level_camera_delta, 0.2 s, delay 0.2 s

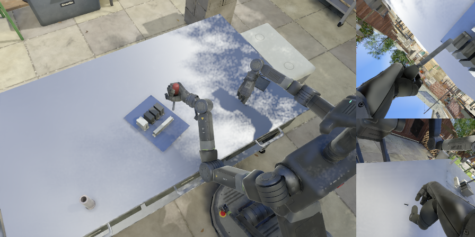R 450 1207 825, 5 100 -8, -51 -5 -86, 5, tips 17 32 106, 18 62 108, 6 43 74, -10 40 66, -21 39 59. L -31 1013 723, -100 6 -1, 0 -20 -98, 0, tips 35 -63 103, 20 -36 69, 6 -35 69, -9 -31 65, -22 -30 62. Base. Camera 1244, 4 87 50, 100 -4 0

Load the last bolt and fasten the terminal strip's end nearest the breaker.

R509536490500500500501t500499499i500500500m500500500r500500500l500500500 L500500500500500499500t499498499i500493487m499489490r498490490l500489485 B500500500
